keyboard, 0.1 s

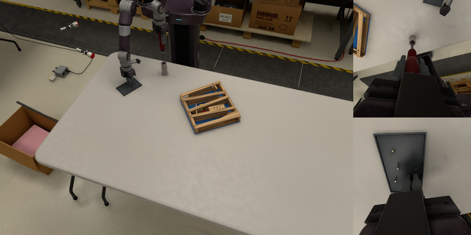R -366 1357 1386, 0 100 -1, -76 1 65, 8. L -136 1093 1473, 0 100 0, -66 0 75, 35. Base. Camera 1372, -3 78 62, 100 4 0

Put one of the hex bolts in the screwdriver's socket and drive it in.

R> x3 L> x10
